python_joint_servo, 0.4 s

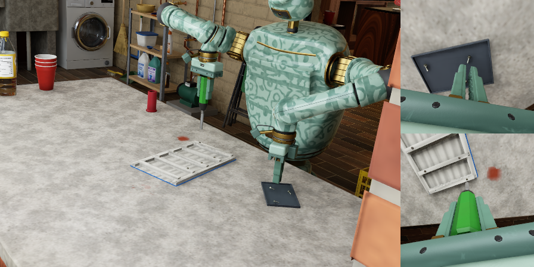R joints 129 37 -101 123 -102 100 -128, 415 -127 957, -1 0 -100, 0 -100 0, 31. L joints 122 51 -126 115 -111 77 -31, 474 259 803, 1 1 -100, -94 -34 -1, 7. Torso joints 208. Base. Camera 1643 1023 1415, -69 -64 -34, -70 70 9
right.servo_j([2.247, 0.653, -1.759, 2.148, -1.780, 1.750, -2.239])
right.gripper.move(0.031)
left.servo_j([2.126, 0.895, -2.207, 2.013, -1.941, 1.336, -0.549])
left.gripper.move(0.007)
torso.move(0.208)
base.move(0.000, 0.000, 0.000)

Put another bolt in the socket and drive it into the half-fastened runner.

right.servo_j([2.248, 0.653, -1.759, 2.148, -1.778, 1.752, -2.240])
right.gripper.move(0.021)
left.servo_j([2.114, 0.891, -2.208, 2.009, -1.947, 1.327, -0.546])
left.gripper.move(0.008)
